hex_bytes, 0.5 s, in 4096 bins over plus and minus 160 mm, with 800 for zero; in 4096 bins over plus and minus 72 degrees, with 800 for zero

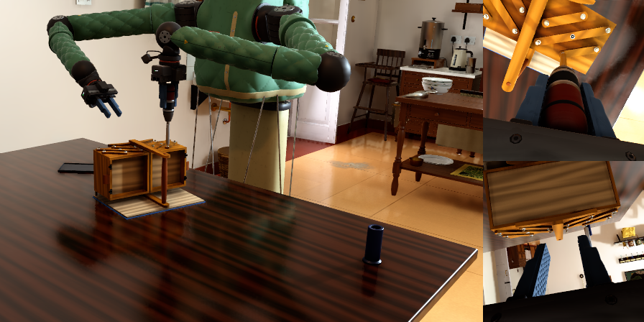R -416 394 1924, 61 56 -57, 68 0 73, 33. L -215 329 1799, -1 100 0, 60 0 80, 35. Camera 631, 1 27 96, 100 -5 0

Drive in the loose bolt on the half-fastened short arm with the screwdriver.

7FF800801800800800B238057EE80A800800800C4E
